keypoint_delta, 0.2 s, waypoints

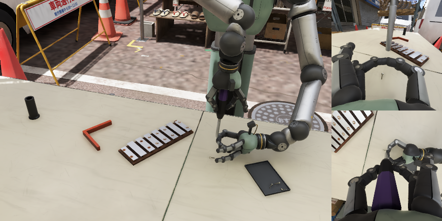R 197 580 894, -2 100 5, 99 1 16, 22, tips 0 -22 144, 23 87 142, 0 18 145, -23 78 145. L 193 732 892, -100 -1 -1, -1 -1 100, 0, tips 0 7 129, 23 -78 145, 0 -4 130, -23 -78 145. Base. Camera 808, 0 56 83, 100 -1 0

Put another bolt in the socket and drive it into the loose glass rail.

R500497500514500503485500498t500524489i500502498m500467482 L500500500t500497498i500499500m500504498r500499500 B500500500
